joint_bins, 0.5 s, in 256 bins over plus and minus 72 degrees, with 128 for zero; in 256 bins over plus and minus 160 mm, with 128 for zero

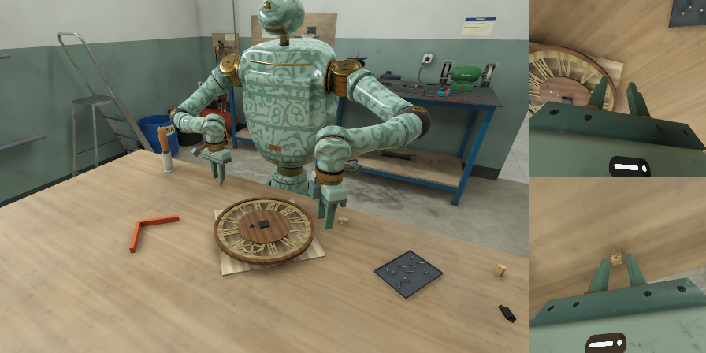R joints 50 40 -68 125 96 -124 -55, 354 -148 41, 0 0 -100, -13 -99 0, 30. L joints 75 56 -69 93 112 -111 24, 518 344 123, 0 0 -100, 73 68 1, 35. Torso joints 287. Base. Camera 1098 507 578, -75 -45 -49, -50 86 -1

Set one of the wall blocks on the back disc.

127 128 128 126 126 130 126 1 128 128 128 128 128 128 128 81 128 128 128 128
